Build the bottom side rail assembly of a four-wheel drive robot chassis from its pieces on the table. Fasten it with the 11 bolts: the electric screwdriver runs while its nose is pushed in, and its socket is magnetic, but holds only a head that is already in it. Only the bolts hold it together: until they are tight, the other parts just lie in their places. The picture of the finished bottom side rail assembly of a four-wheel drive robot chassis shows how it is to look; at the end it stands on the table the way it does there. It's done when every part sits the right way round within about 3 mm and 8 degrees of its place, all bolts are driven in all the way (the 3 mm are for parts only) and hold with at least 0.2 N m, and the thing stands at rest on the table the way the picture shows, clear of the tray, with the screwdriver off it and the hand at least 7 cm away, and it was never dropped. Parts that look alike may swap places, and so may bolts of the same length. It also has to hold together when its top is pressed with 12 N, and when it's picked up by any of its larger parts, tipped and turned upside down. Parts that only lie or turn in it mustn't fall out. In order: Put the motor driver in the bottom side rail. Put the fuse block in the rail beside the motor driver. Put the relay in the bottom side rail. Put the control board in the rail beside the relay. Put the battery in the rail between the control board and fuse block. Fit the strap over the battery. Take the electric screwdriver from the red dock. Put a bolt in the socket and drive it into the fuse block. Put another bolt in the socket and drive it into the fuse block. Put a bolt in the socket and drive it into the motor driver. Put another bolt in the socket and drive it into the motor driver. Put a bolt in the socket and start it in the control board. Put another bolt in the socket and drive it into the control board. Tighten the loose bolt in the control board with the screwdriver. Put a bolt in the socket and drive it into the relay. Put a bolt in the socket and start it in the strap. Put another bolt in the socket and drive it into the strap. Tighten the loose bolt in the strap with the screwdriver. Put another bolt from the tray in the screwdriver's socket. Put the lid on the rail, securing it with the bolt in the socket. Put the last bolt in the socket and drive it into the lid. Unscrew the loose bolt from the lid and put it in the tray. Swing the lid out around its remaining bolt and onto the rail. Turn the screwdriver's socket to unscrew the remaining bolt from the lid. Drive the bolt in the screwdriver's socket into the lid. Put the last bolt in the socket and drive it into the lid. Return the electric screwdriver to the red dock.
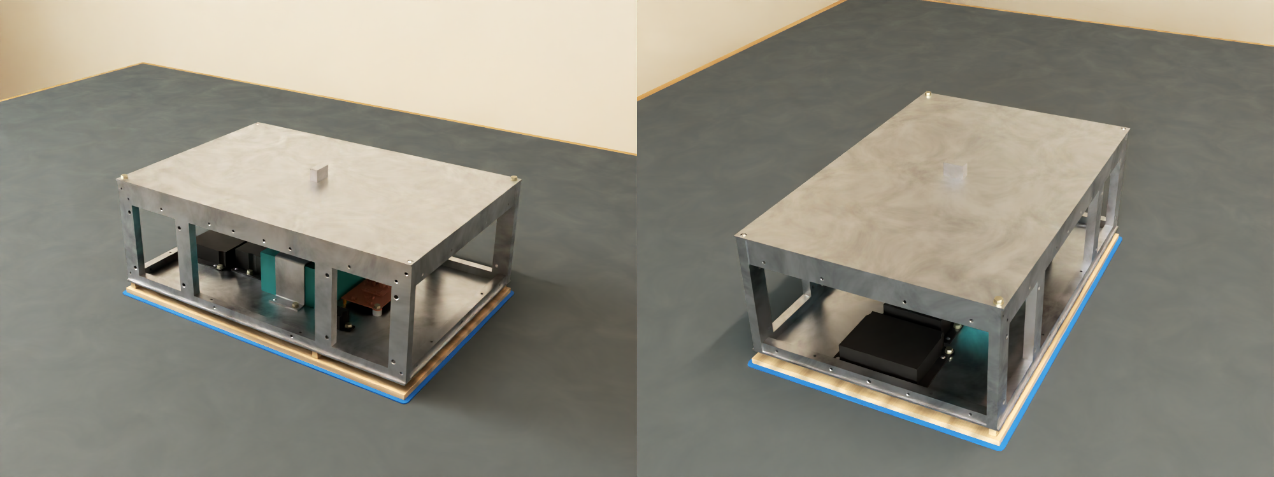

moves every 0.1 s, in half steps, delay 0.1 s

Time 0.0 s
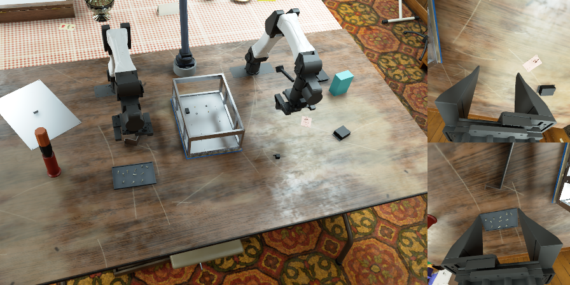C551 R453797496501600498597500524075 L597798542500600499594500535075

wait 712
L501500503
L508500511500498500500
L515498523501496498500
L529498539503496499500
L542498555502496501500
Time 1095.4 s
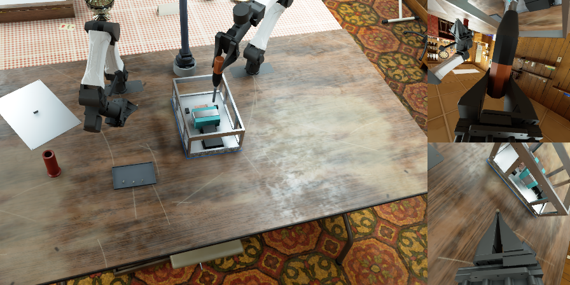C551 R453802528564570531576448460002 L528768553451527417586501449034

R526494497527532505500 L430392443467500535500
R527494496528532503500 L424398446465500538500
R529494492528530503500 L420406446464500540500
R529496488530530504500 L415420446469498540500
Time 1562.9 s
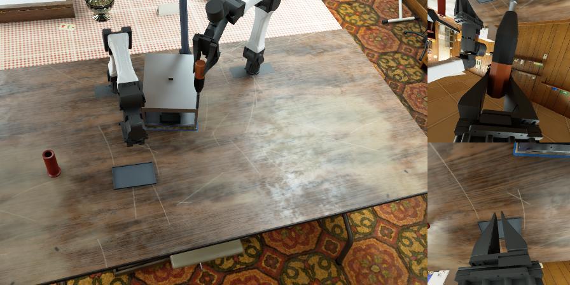C551 R452808498497600499596503528011 L511753528467532411594499465034

hold
hold
hold
hold
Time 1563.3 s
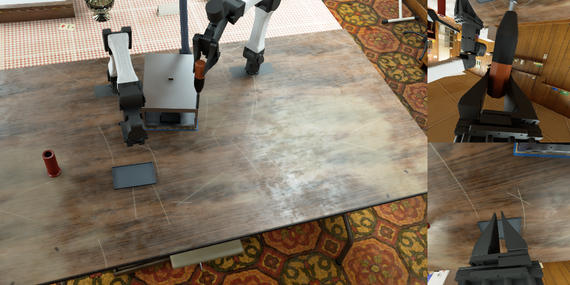C551 R452808498497600499596503528011 L511753528467532411594499465034

hold
hold
hold
hold
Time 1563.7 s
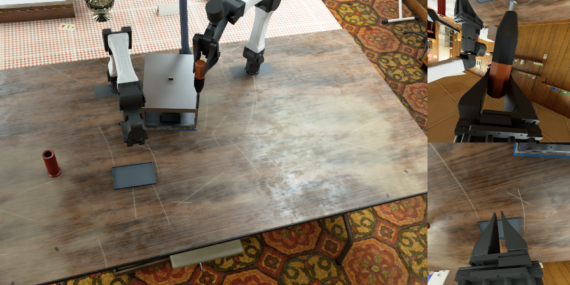C551 R452808498497600499596503528011 L511753528467532411594499465034

hold
hold
hold
hold
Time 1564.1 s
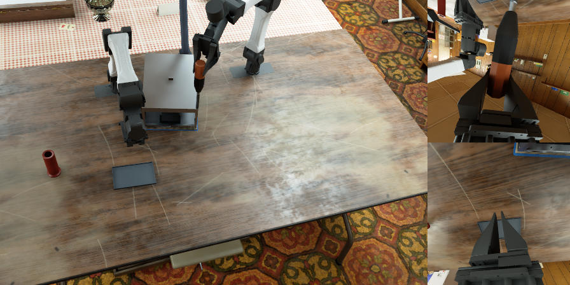C551 R452808498497600499596503528011 L511753528467532411594499465034

hold
hold
hold
hold
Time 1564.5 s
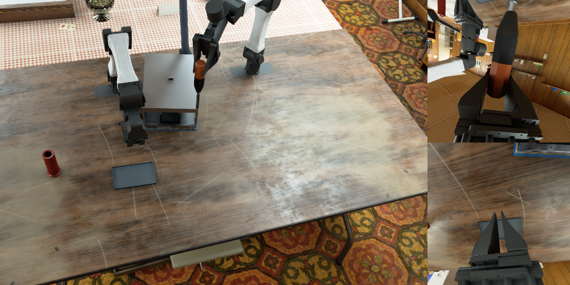C551 R452808498497600499596503528011 L511753528467532411594499465034

hold
hold
hold
hold
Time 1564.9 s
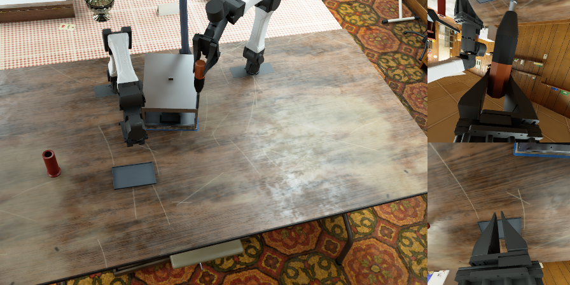C551 R452808498497600499596503528011 L511753528467532411594499465034

hold
hold
hold
hold
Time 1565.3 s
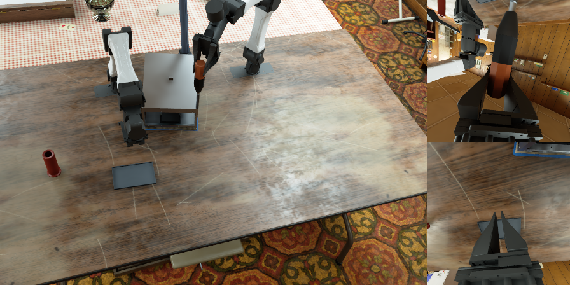C551 R452808498497600499596503528011 L511753528467532411594499465034

hold
hold
hold
hold
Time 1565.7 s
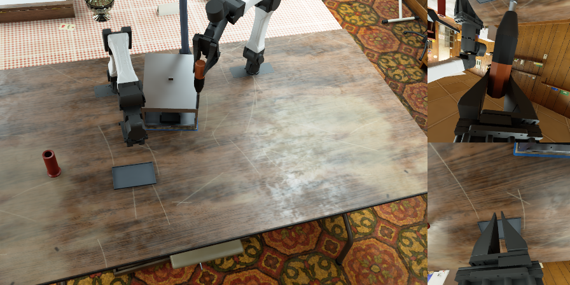C551 R452808498497600499596503528011 L511753528467532411594499465034

hold
hold
hold
hold
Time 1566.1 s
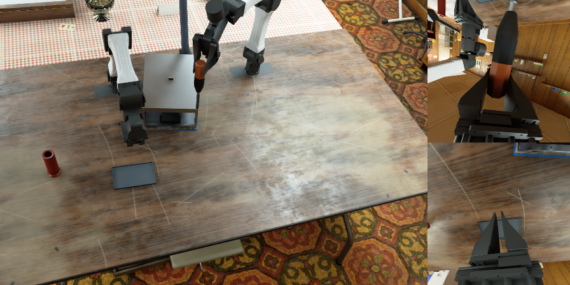C551 R452808498497600499596503528011 L511753528467532411594499465034

hold
hold
hold
hold
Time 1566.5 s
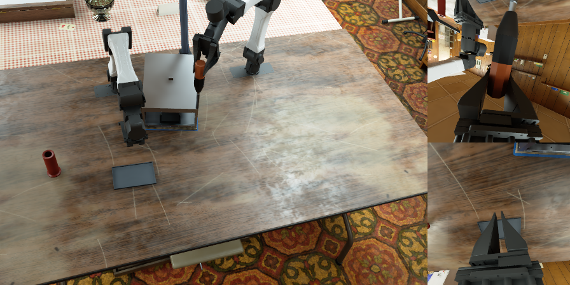C551 R452808498497600499596503528011 L511753528467532411594499465034

hold
hold
hold
hold
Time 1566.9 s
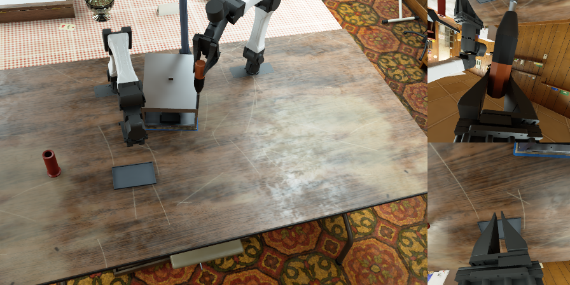C551 R452808498497600499596503528011 L511753528467532411594499465034

hold
hold
hold
hold
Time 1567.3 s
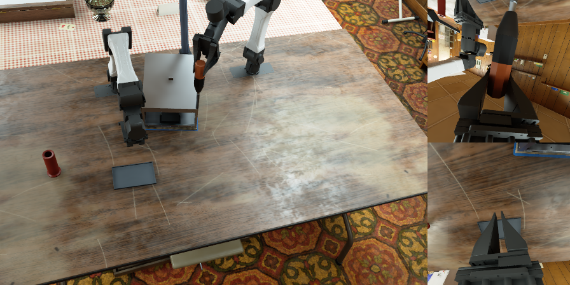C551 R452808498497600499596503528011 L511753528467532411594499465034

hold
hold
hold
hold
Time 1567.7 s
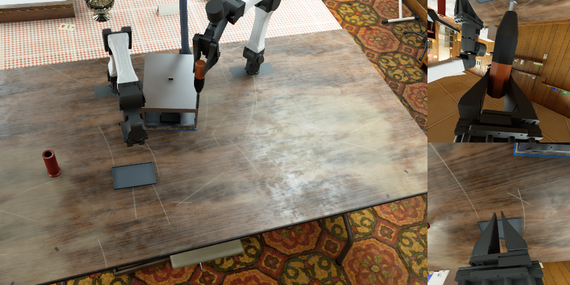C551 R452808498497600499596503528011 L511753528467532411594499465034

hold
hold
L491484495493504501500
L493484496
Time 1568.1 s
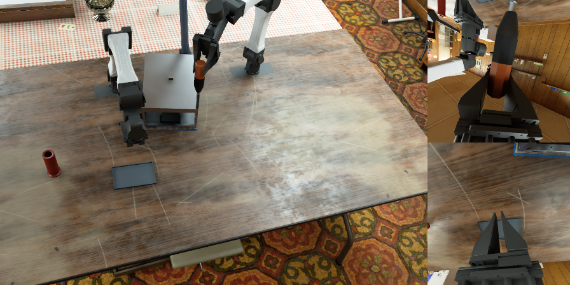C551 R452808498497600499596503528011 L511753528467532411594499465034

L494484495492502503500
L494482495494502504500
L494484495494502504500
L494482495493500505500
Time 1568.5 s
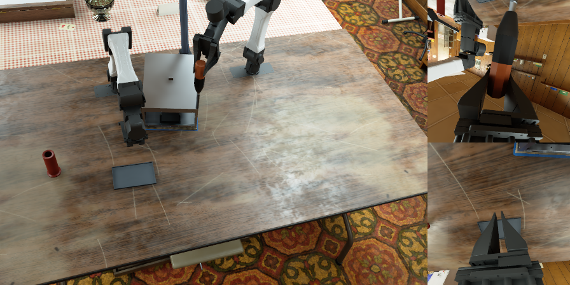C551 R452808498497600499596503528011 L511753528468532411594499466034

L494478495
L493472492489502508500
L491466491487502509500
L488460487486502511500
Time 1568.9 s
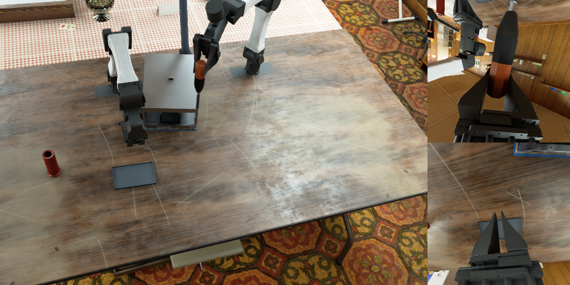C551 R452808498497600499596503528011 L511753528468532411594499466034

L488456485485500512500
L488450485482500513500
L488444485479500514500
L486438484478500516500
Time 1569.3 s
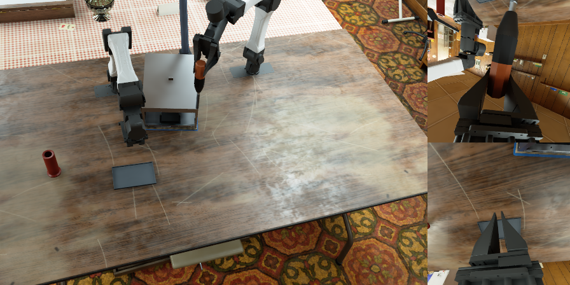C551 R452808498497600499596503528011 L511753528468532411594499466034

L485432481475500519500
L485428481
L485428481474500520500
hold
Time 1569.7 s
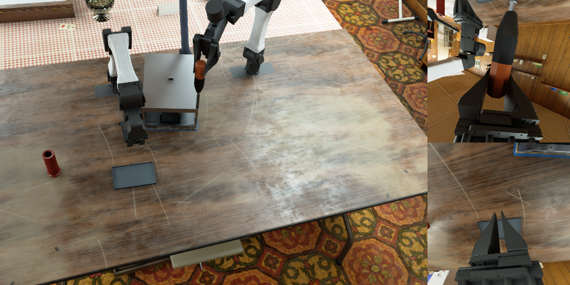C551 R452808498497600499596503528011 L511753527468532411594499466034

hold
hold
hold
hold
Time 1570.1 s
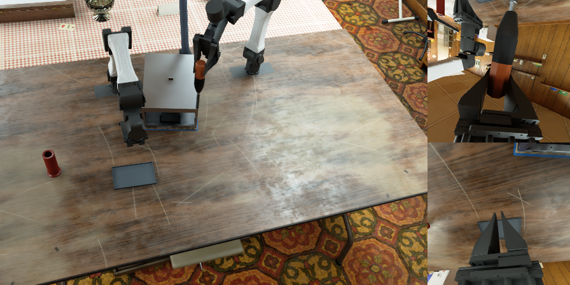C551 R452808498497600499596503528011 L511753528468532411594499466034

hold
hold
hold
hold
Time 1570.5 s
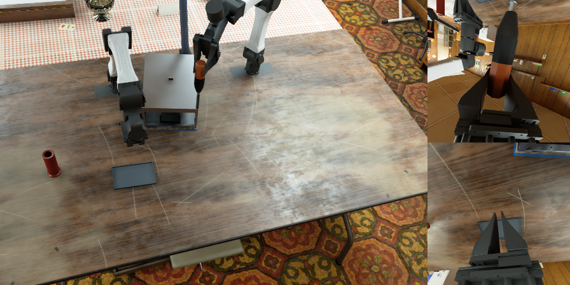C551 R452808498497600499596503528011 L511753528468532411594499466034

hold
hold
hold
hold
